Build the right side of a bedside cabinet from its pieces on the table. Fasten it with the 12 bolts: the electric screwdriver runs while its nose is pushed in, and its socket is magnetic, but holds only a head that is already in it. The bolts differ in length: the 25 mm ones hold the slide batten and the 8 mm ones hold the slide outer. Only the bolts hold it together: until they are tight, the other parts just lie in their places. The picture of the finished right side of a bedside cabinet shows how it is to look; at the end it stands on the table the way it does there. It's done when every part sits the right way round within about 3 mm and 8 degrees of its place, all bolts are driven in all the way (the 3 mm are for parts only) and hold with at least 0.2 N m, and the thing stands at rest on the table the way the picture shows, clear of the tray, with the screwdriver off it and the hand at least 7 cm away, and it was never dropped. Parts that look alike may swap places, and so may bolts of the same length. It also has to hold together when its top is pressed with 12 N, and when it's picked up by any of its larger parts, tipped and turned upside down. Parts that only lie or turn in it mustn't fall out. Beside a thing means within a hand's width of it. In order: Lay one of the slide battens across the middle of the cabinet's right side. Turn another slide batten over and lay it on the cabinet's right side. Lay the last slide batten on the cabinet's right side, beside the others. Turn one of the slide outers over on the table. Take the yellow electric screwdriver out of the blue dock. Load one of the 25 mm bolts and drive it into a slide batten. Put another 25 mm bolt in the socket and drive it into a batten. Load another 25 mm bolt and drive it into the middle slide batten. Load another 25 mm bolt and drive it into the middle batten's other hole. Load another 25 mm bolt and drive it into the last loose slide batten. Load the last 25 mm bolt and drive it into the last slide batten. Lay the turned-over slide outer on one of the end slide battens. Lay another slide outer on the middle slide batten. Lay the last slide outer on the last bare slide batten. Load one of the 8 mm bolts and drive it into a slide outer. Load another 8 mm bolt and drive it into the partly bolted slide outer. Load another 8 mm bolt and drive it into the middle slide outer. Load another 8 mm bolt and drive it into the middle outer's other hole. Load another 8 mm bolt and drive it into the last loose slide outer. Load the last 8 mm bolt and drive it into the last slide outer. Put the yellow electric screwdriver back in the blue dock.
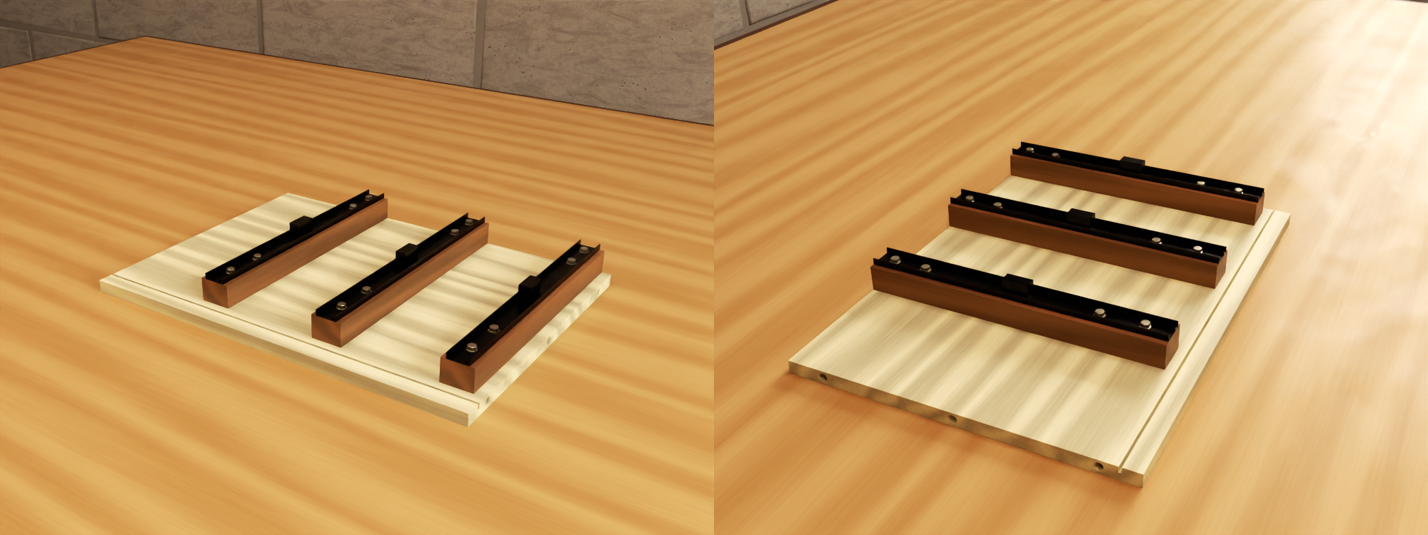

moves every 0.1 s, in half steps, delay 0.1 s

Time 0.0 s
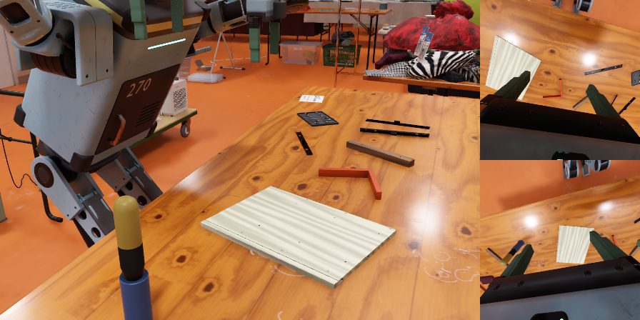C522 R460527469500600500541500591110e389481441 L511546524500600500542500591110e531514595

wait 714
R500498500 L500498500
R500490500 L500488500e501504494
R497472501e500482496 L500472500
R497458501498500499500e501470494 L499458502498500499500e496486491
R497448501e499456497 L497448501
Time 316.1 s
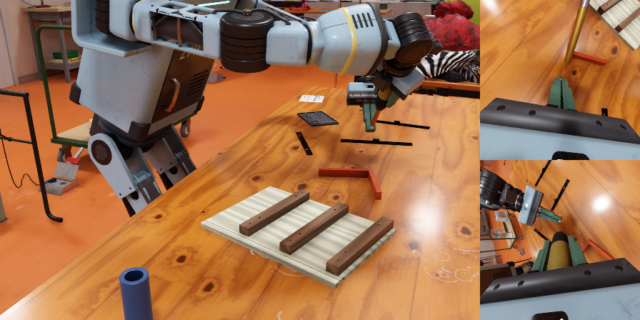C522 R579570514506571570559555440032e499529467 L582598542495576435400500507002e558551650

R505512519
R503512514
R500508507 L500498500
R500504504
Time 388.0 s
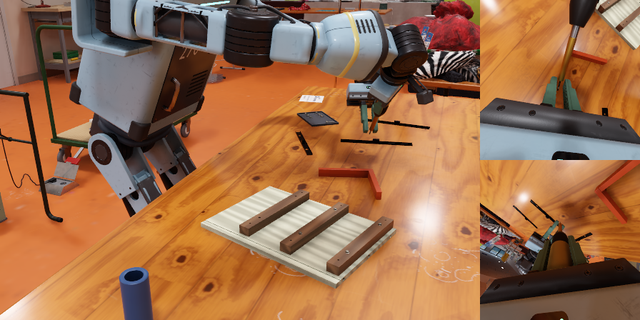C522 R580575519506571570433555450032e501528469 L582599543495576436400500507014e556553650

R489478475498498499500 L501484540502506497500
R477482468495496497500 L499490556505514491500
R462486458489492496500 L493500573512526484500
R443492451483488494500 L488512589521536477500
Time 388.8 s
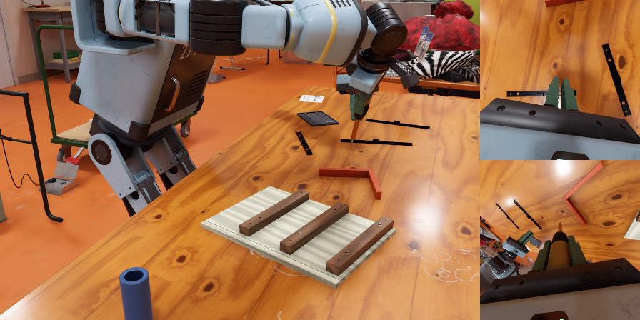C522 R562570501504583555446548431032e487521452 L579600574493589455414518547007e552545668

R419496433476482493500 L490516609525550478500
R419496433476482493500 L491514607526550481500
R421496434476480493500 L488516609525552485500
R421494434477480495500 L488516609526554488500
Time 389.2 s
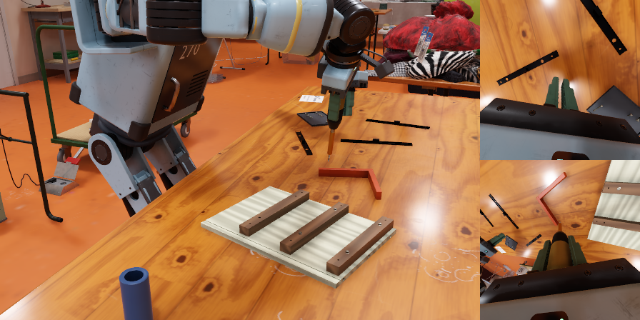C522 R542570484503593538461536415032e467514439 L577604601495597477446517582007e546537682

R420494435476482497500 L490516606526554488500
R419492433476480497500e424482475 L492516603526552488500
R420492431478480498500 L493524585521542492500
R422492432478480498500 L497536559515528495500
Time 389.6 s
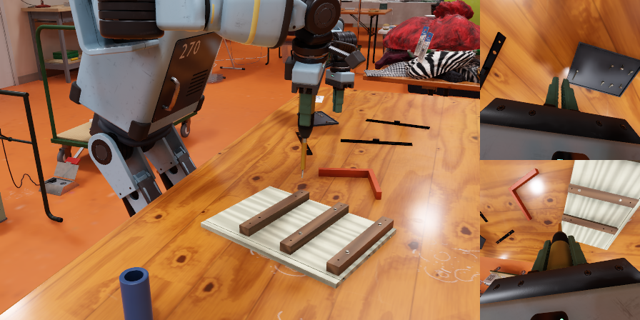C522 R527568472502597523473523406032e455512434 L575607621498600494478505597007e540533688

R424494433477480500500 L496540533509516496500
R427488435478480498500 L500530512
R434496444479482499500 L501518503
R448508455484486500500
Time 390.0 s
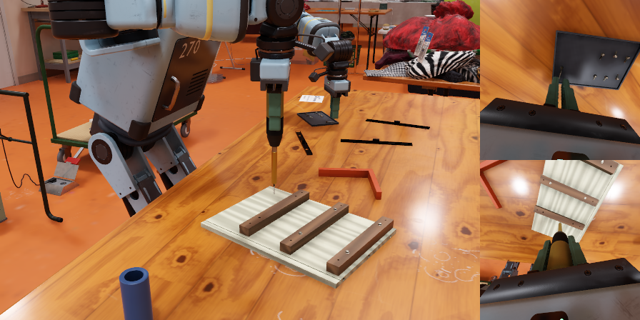C522 R510567457501600506487507401032e438511431 L575615627500600500488500599007e538533690

R468518471489492498500
R486524489496496500500
R498518499
hold
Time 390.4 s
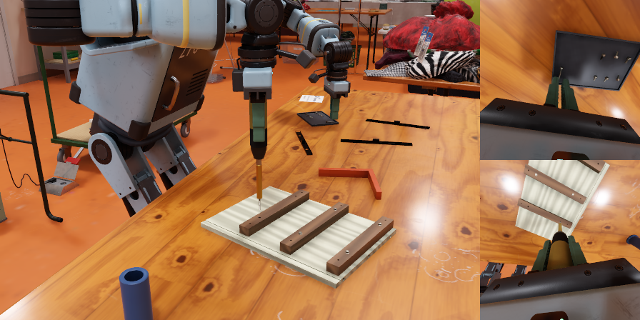C522 R504572453501600500493500400032e430513431 L575615627500600500488500599007e538533690

R500498500
L498500499
hold
hold
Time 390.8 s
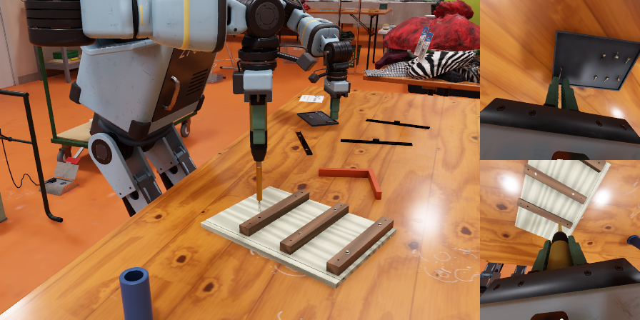C522 R504572453501600500493500400032e430513431 L575615627500600500488500599007e538533690

hold
hold
hold
hold
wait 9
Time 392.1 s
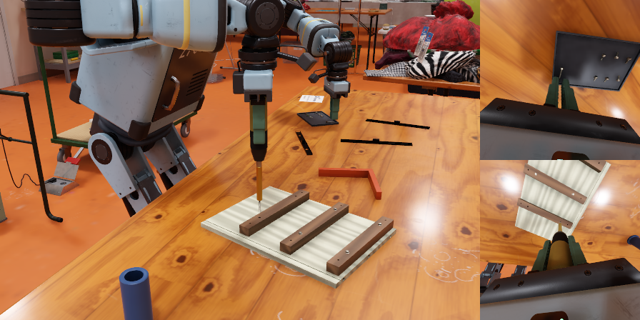C522 R504572453501600500493500400032e430513431 L575615627500600500488500599007e538533690

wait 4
L500500500500500500505
L497502501
L493504500
L490504501
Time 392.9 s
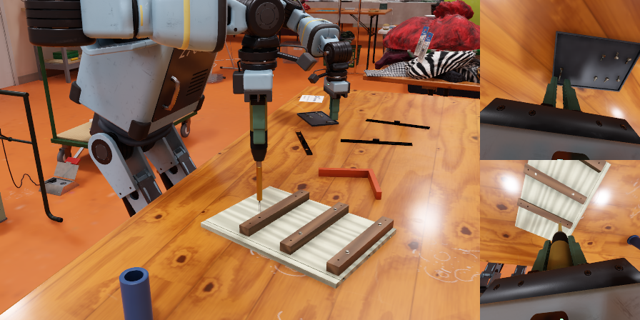C522 R504572453501600500493500400032e430513431 L574615627500600500488500599012e538533690

L490502501500502500500
L490504501
L491506499
L496508500
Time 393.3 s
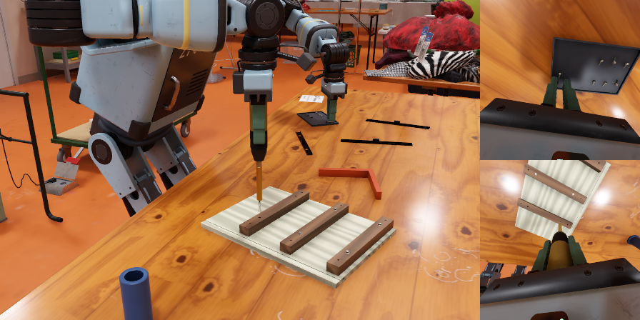C522 R504572453501600500493500400032e430513431 L572616627500600500489500599012e538533690

L500508500
hold
L499504502
L500500500
hold
